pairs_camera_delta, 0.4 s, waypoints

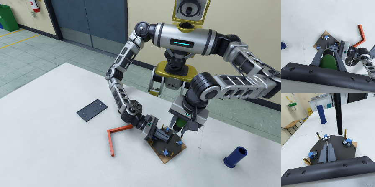R 121 211 693, 85 53 2, -37 62 -69, 3. L 138 125 546, -18 69 70, -86 -45 23, 36. Base. Camera 658, 4 -73 -68

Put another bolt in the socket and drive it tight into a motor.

R: position x=+1 y=+2 z=+3 rotation rx=+0.4 ry=-0.4 rz=+0.5 grip=+3 | L: position x=+37 y=-14 z=+22 rotation rx=+2.7 ry=-4.6 rz=+5.0 grip=-10 | base forward=+0 left=+0 turn_left=+0.0
